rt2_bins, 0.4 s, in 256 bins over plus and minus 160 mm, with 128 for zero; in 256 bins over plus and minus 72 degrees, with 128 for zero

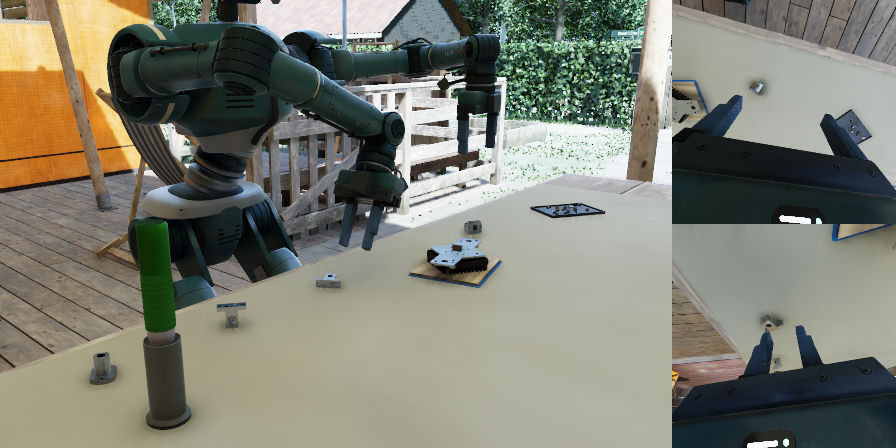R 428 -65 71, 11 -49 -86, 98 22 -1, 33. L 396 391 183, 0 0 -100, 0 100 0, 110. Base. Camera 1084 -836 379, -65 71 -26, 74 67 -1

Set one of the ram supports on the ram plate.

0 125 126 126 129 128 132 178 128 128 128 128 128 128 0 128 128 128
